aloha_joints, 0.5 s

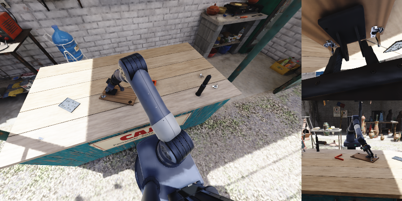R joints -18 62 64 53 32 -81, 670 299 818, 33 56 -76, -86 51 1, 43. Torso joints 455. Base. Camera 10 132 1469, 54 -18 -82, -31 -95 0
[-0.313, 1.074, 1.124, 0.924, 0.564, -1.422, 0.39, 0.455, 0.000, 0.000, 0.000]

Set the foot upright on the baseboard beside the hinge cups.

[-0.313, 1.089, 1.120, 0.935, 0.558, -1.436, 0.30, 0.455, 0.000, 0.000, 0.000]
